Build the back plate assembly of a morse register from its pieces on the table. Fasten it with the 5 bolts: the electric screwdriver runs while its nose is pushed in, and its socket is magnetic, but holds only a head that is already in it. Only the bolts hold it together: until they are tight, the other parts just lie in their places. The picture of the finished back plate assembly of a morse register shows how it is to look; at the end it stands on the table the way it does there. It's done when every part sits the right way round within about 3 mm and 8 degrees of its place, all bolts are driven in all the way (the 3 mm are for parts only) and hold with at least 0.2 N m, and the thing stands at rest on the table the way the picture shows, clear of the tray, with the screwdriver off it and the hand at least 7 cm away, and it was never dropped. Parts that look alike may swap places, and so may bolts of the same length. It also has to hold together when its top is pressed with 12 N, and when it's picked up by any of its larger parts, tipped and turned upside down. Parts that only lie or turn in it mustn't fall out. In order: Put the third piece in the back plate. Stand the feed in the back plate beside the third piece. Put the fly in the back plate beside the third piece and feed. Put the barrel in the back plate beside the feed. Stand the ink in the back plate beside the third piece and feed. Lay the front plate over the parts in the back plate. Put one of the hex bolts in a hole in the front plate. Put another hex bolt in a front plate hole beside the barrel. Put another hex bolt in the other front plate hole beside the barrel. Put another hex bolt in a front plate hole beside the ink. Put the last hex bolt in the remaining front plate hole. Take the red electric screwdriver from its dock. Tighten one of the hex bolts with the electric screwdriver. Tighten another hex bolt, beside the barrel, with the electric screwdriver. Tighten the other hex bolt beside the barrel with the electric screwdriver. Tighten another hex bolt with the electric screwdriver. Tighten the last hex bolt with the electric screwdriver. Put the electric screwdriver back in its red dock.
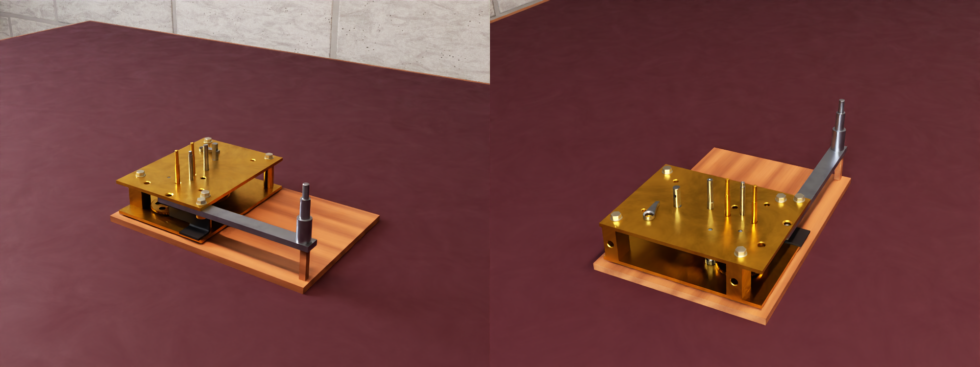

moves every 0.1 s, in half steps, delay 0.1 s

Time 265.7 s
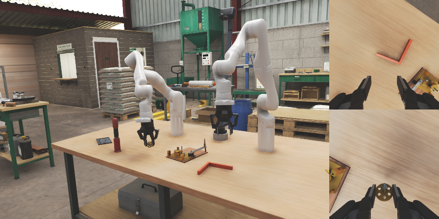C510 R473612621509600499407509537035e449488685 L569584560500600500401500517056e619458600

R542472472501564466500 L500500500500500500503
R542474472504564466500 L492502506507492502503
R542474472507564467500e480512516 L483506514515482503493
R542474472510562464500 L467510523525468506500
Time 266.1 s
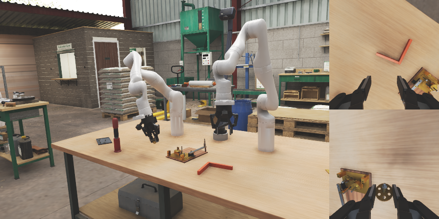C510 R482605615529595492437525574035e446489689 L568585561499600503401498513059e618459598

R542472469512560463500 L454512529535458508485
R542472467516558462500 L448516534541454511500
R542472467520556461500 L446518535544452511495
R542474467522554460500 L446516535545452508500
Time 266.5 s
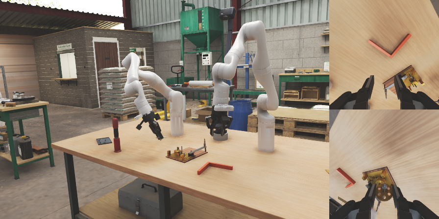C510 R490599609548586484482527595035e443492689 L559588568489596526402493482039e612463588

R541474468523552459500 L445516533545452505495e471532444
R539474469527550456500 L444514536547454504500
R538470467529548456500e476532496 L444514539548456500496
R539470469531546455500 L447514539552458498500
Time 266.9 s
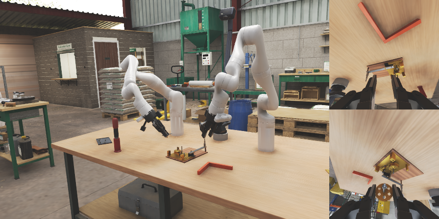C510 R499594602565573478525507597035e440497688 L548591575474583549414502450029e606471577

R541468471534544456500 L448516541553460496495
R539468469535542454500 L450516537553462494500
R540468466535538454500 L450514534555464492496
R535474473531534458500 L447516539551466493500
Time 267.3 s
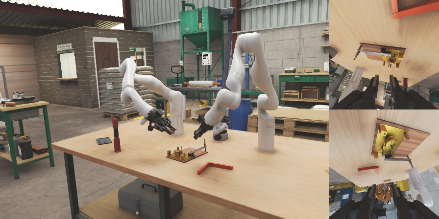C510 R507587595577557472550472582035e437502685 L537594583461563567431529434020e599483562

R527480479522528467500 L445520543543470494500e466560453
R517490489514516479500 L452522548530480496500
R508496497507506492500 L467526542516490498500
L477520536
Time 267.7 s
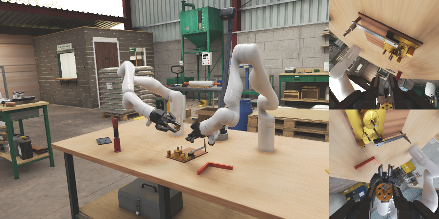C510 R512583592582545466555450567035e435505684 L527597591452547574444549433020e594491556

L484514528
L490508516
hold
hold
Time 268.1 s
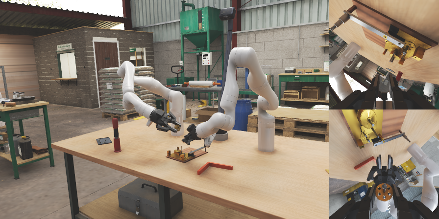C510 R512583592582545466555450567035e436505684 L523601597451545575445550433020e591494556

hold
hold
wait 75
L501502502503502500500
L501502504506504501500
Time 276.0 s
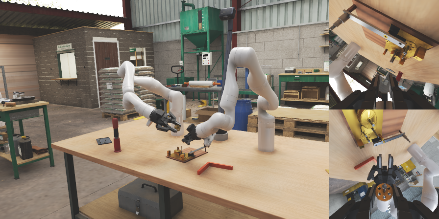C510 R512583592582545466555450567035e436505684 L523601597451545575445550433020e590494556

L501502504506504501500
hold
L500502500
hold
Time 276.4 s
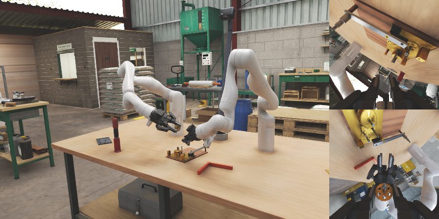C510 R512583592582545466555450567035e436505684 L524601597452542577443552436020e590496555

hold
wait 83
L502498496
L507494487
L516488475
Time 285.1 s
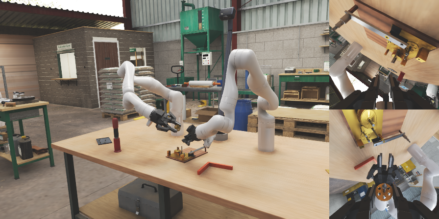C510 R512583592582545466555450567035e436505684 L524601596452543577443552436020e590496554

L523480464
L522472460
L510464461
L495458471500502500500
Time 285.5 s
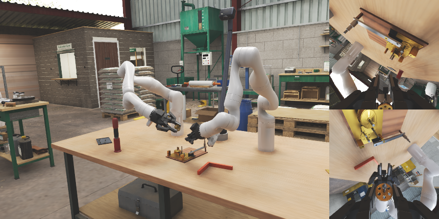C510 R512583592582545466555450567035e436505684 L528596590452543577443552436020e594494553

L480458485
L468458495
L463460501e487486526
L466464499499500498500
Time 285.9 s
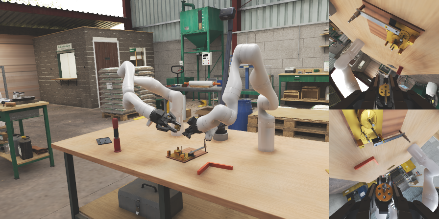C510 R512583592582545466555450567035e436505684 L522586586453543577443552436020e595490557

L472470499
L476476499
L483484498
L487488500
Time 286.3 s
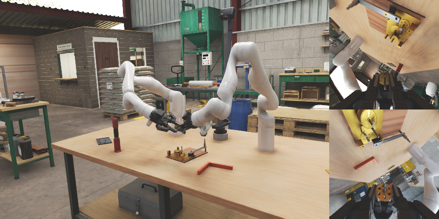C510 R512583592582545466555450567035e436505684 L517581586453544577443552436020e594488560

hold
hold
L500500500501500502480
hold
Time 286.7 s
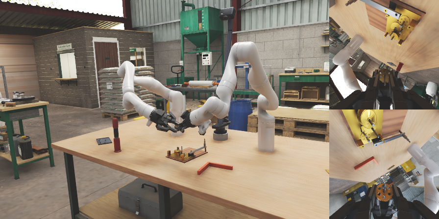C510 R512583592582545466555450567035e436505684 L517580586453543577443552436020e593488560

hold
hold
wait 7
R499500498500500500516
hold
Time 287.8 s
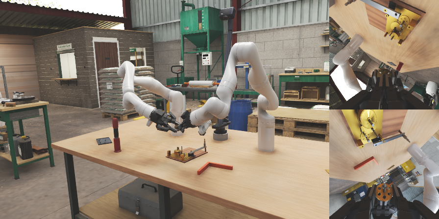C510 R512583592583545466555450567035e436505684 L517581586453543577443552436003e594488560

hold
hold
R501500502
R495496504
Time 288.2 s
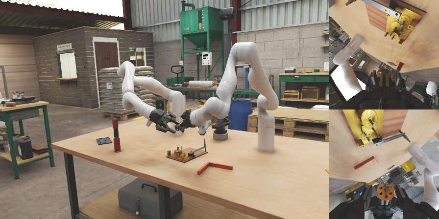C510 R512583592583545466555450567052e436505684 L517580586453543577443552436003e594488560

R485492507
R473484511e491496525
R465480517
R467480516
